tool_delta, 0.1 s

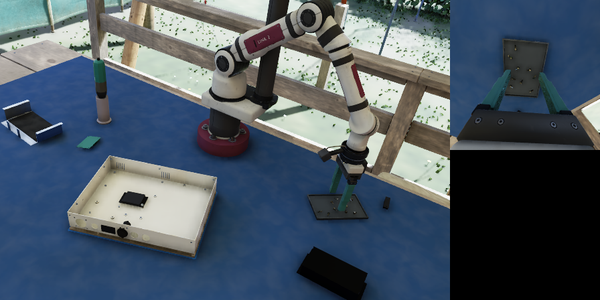R 383 733 834, -1 100 0, -12 0 99, 62. Camera 768, 6 58 81, 100 -9 0

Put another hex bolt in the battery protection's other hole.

R501498505500499500500
